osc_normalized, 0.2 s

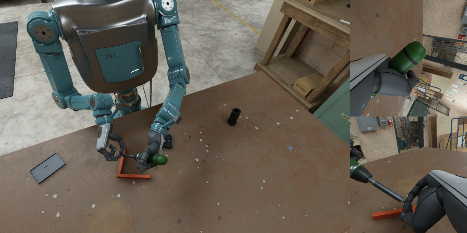R 536 -134 92, 60 43 -67, 60 -80 3, 0, tips 18 39 106, 19 54 107, 7 45 63. L 651 -105 224, 32 -85 41, -63 13 76, 0, tips 35 -64 103, 20 -38 67, 5 -38 66. Base. Camera 893 -102 744, -54 28 -79, 43 90 3

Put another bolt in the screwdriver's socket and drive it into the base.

[0.000, 0.000, 0.000, 0.000, 0.000, 0.000, 0.97, 0.000, -0.018, 0.000, -0.005, 0.025, 0.000, 0.000, 0.000, 0.000, 0.000, 0.000, 0.000, 0.000, 0.000, 0.000, 1.00, 0.000, 0.000, 0.000, 0.000, 0.000, 0.000, 0.000, 0.000, 0.000, 0.000, 0.000, 0.000]
